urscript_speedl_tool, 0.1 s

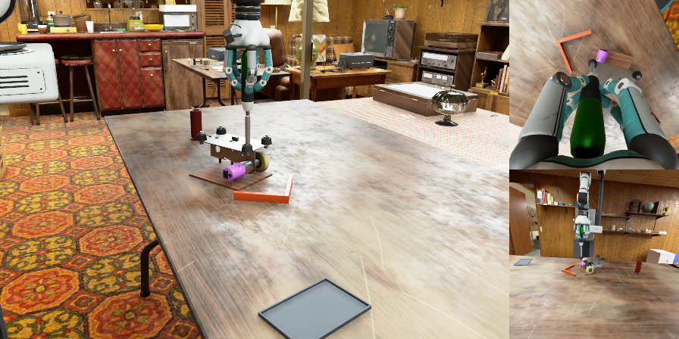R -19 177 1061, -2 100 0, -23 -1 97, 22, tips 0 -27 149, 17 1 145, 3 14 144, -11 12 146, -22 -7 147. Base. Camera 437, 0 35 94, 100 0 0

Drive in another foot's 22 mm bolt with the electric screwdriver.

speedl(in_tool([0.001, 0.003, -0.012, 0.00, 0.00, 0.00]), a=5)
rq_move(244)
set_thumb([0.000, 0.000, 0.000])
set_index([0.000, 0.000, 0.000])
set_middle([0.000, 0.000, 0.000])
set_ring([0.000, 0.000, 0.000])
set_little([0.000, 0.000, 0.000])
set_base([0.000, 0.000, 0.00])
